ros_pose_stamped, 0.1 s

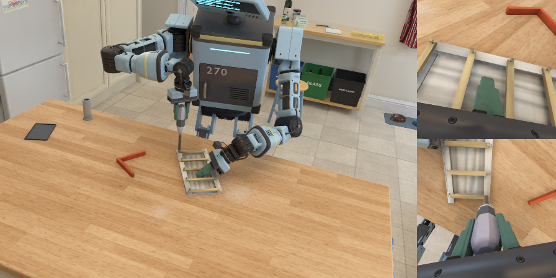R 373 -156 949, 0 0 -100, 57 -82 0, 33. L 522 -45 779, 27 -74 -61, -94 -34 0, 0. Base. Camera 1815 101 1665, -87 -8 -48, -14 99 8
right_pose: {position: {x: 0.3732, y: -0.1565, z: 0.9493}, orientation: {x: -0.955, y: -0.297, z: 0.000, w: 0.000}}
right_gripper: {position: 0.0331}
left_pose: {position: {x: 0.5218, y: -0.0449, z: 0.7795}, orientation: {x: 0.734, y: -0.515, z: 0.362, w: 0.253}}
left_gripper: {position: 0.0000}
base: {forward: 0.0000, left: 0.0000, turn_left: 0.000}

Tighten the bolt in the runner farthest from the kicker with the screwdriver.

right_pose: {position: {x: 0.3732, y: -0.1564, z: 0.9493}, orientation: {x: -0.938, y: -0.347, z: 0.000, w: 0.001}}
right_gripper: {position: 0.0003}
left_pose: {position: {x: 0.5209, y: -0.0438, z: 0.7746}, orientation: {x: 0.737, y: -0.517, z: 0.357, w: 0.251}}
base: {forward: 0.0000, left: -0.0001, turn_left: 0.000}
